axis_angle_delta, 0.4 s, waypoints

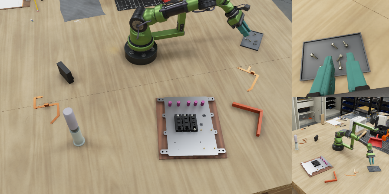R 33 570 56, 46 58 -68, 79 -62 0, 23. Camera 1047 -240 1033, -59 15 -79, 24 97 0

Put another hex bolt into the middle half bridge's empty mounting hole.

position: -0.6 -0.1 -1.4; rotation: 0.79 -0.60 0.11 14.6
